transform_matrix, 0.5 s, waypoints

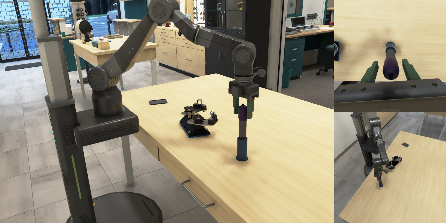R 449 -533 195, 0 0 -100, 11 -99 0, 58. Base. Camera -254 -1373 619, 39 85 -35, 90 -44 -7
matrix: 0.994 0.109 0.004 0.449 0.109 -0.994 0.000 -0.533 0.004 0.001 -1.000 0.195; gripper: 0.058
base: 0.000 0.000 0.000

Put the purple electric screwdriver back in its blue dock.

matrix: 0.994 0.109 0.002 0.447 0.109 -0.994 -0.001 -0.533 0.002 0.001 -1.000 0.264
base: 0.000 0.000 0.001
